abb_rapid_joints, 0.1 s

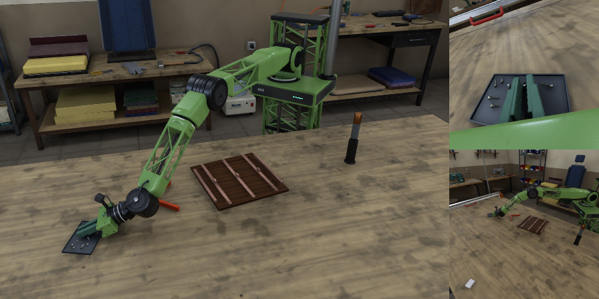R joints 0 83 47 -100 43 -55, 1285 -163 11, 63 -67 -38, -73 -69 0, 12. Torso joints 700. Base. Camera 1812 757 874, -73 -47 -50, -54 84 -1
MoveAbsJ [0.0,82.6,47.2,-99.6,42.9,-54.8], vmax, fine, tool0;
g_MoveTo 11.6;
Set_torso [700.1];
Set_base [0.0,0.0,0.0];

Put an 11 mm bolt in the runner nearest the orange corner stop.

MoveAbsJ [0.0,82.6,47.1,-99.7,42.9,-54.7], vmax, fine, tool0;
g_MoveTo 0.5;
Set_base [-0.1,0.1,0.0];
